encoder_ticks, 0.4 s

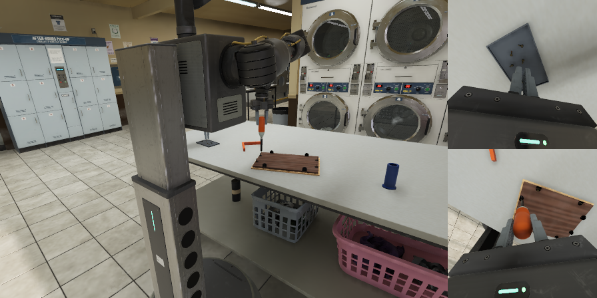R joints 102 -6 -111 78 -70 16 -56, 533 20 206, 0 1 -100, 77 -64 -1, 34. L joints 70 46 -86 60 -74 -7 146, 563 476 48, 1 0 -100, -68 73 0, 5. Torso joints 767. Base. Camera -520 -654 492, 70 63 -32, 66 -75 -5
3203,1983,782,2935,1256,2227,1416,34,2848,2572,1074,2734,1203,1967,3704,5,767,0,0,2048

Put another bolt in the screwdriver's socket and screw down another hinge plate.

3201,1981,779,2928,1257,2229,1411,24,2847,2572,1074,2734,1204,1967,3704,8,767,0,0,2048
